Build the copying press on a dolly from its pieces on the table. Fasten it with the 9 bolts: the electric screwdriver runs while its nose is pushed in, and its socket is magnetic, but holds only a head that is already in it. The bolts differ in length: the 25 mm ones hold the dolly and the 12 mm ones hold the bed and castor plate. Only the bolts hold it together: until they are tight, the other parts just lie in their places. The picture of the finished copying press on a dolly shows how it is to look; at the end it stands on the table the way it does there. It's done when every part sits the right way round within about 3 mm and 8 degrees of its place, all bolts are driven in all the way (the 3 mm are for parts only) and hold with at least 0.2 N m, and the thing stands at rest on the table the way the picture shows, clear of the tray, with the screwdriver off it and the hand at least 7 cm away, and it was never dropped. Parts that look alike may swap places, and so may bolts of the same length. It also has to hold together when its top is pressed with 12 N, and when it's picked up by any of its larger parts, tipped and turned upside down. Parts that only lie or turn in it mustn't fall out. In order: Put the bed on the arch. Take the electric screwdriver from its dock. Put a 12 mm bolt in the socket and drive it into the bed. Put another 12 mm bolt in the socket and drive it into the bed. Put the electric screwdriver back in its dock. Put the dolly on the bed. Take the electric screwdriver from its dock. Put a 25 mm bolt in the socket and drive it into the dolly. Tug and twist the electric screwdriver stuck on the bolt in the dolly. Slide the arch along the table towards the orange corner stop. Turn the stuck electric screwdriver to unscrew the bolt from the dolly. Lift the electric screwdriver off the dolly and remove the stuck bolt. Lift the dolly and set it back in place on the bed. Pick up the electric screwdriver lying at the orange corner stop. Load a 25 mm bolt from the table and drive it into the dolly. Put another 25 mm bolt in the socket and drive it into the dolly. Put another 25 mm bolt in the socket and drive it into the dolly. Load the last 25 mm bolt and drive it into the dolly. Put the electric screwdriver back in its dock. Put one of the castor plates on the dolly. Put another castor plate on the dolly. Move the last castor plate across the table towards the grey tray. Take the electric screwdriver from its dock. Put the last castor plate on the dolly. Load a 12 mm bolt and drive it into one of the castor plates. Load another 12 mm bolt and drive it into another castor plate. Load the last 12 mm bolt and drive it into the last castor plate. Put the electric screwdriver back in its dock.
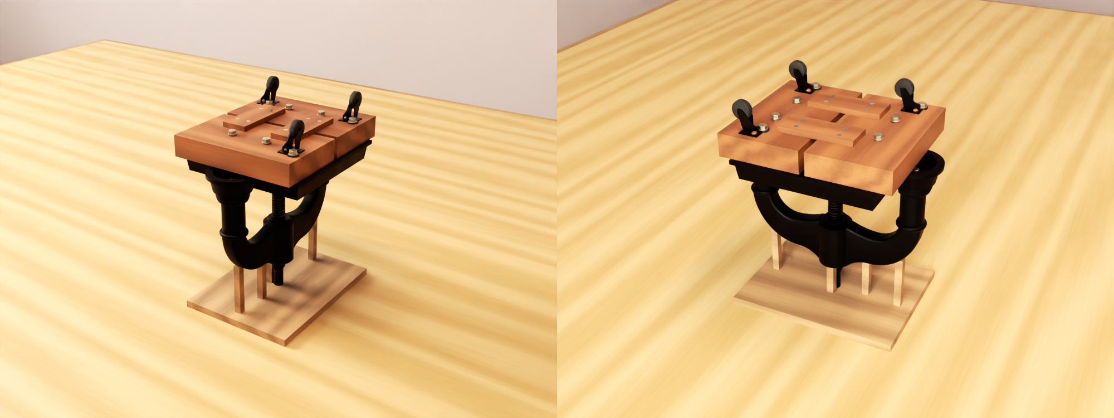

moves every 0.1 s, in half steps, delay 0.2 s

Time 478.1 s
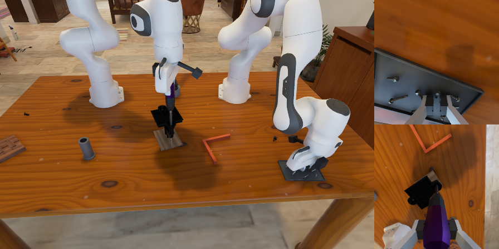C539 R487593417499600500480500402032e406500495 L616662388500600500592500540009e582527458

hold
hold
hold
R499508501
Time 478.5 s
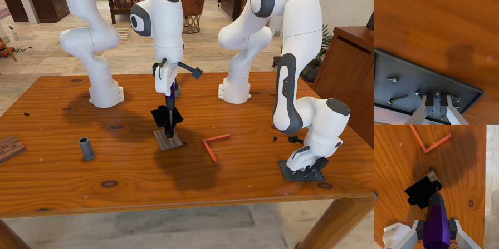C539 R487594417499600500480500402032e406500494 L616662388500600500592500540009e582527458

hold
hold
R500508500
hold
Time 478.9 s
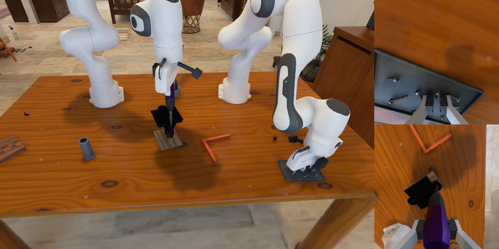C539 R487594417500600500480500402032e406500495 L616661388500600500592500540009e582527458

hold
hold
R500508500
hold
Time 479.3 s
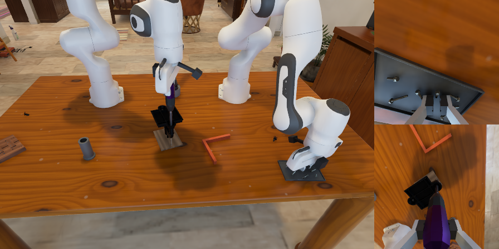C539 R487594417500600500480500402032e406500494 L616661388500600500592500540009e582527458

hold
R500508500
hold
hold
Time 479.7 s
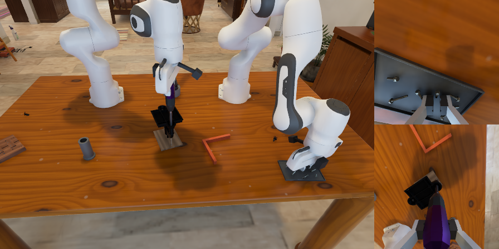C539 R487594417499600500480500402032e406500494 L617661388500600500592500540009e582527458

R499508501
hold
hold
hold
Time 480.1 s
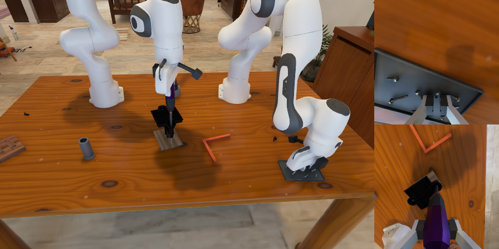C539 R487594417500600500480500402032e406500494 L617661388500600500592500540009e582527458

hold
hold
hold
hold
